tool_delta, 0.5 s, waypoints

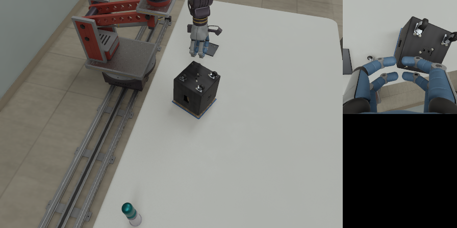R 125 783 819, 7 98 -18, -36 -15 -92, 10, tips 19 -14 131, 18 12 131, -18 12 131, -18 -11 131. Base. Camera 1001, 0 84 54, 100 0 0

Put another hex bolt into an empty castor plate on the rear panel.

R495532497497502575497t500503500i500500500m500500500r500500500
